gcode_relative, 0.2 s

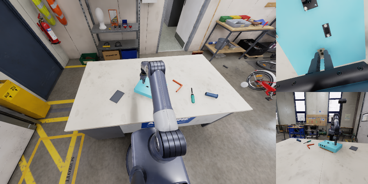R 691 11 86, -1 1 -100, -85 52 1, 13. Base. Head -6 54. Camera 15 146 842, 58 -6 -81, -10 -99 0

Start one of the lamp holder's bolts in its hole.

G91 G1 X-0.4 Y0.6 Z-2.7
